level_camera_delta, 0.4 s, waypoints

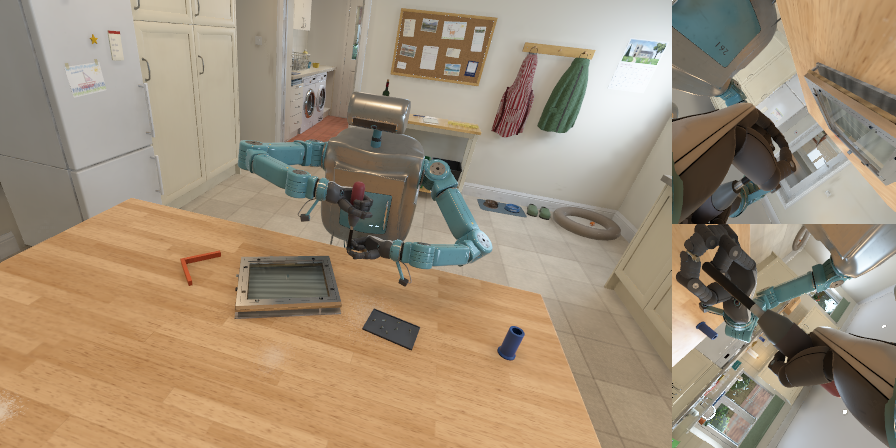R 138 414 831, 66 6 -75, 75 3 67, 0, tips 35 62 103, 19 35 71, 5 34 71. L 91 577 875, -96 13 -26, 26 -2 -96, 0, tips 18 -39 106, 19 -52 108, 7 -43 70. Base. Camera 1501, 5 48 87, 99 -10 0

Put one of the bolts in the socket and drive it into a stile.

R500499500501500501500t499503499i502512485m500509486 L499490500504500499500t500499500i500501499m500500500
